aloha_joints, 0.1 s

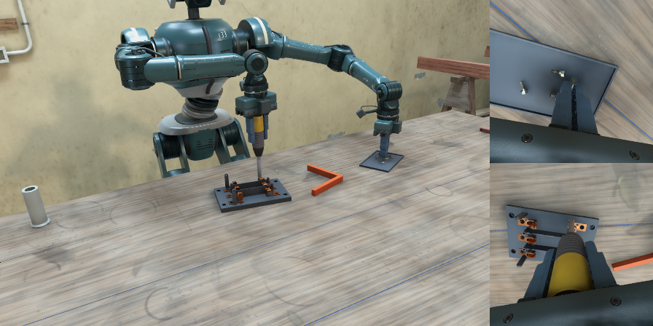R joints 91 11 -91 90 -89 89 -112, 435 20 162, -1 0 -100, -18 98 0, 35. L joints 56 66 -69 77 -101 78 -141, 466 474 21, 0 0 -100, -49 87 0, 3. Torso joints 356. Base. Camera 1364 -434 529, -84 37 -40, 43 90 -6
[0.983, 1.148, -1.197, 1.342, -1.763, 1.353, -2.462, 0.02, 1.583, 0.197, -1.589, 1.570, -1.554, 1.554, -1.946, 0.31, 0.356, 0.000, 0.000, 0.000]

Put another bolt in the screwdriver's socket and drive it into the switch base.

[1.033, 1.170, -1.170, 1.377, -1.728, 1.440, -2.444, 0.00, 1.576, 0.198, -1.593, 1.568, -1.558, 1.547, -1.949, 0.18, 0.356, 0.000, 0.000, 0.000]
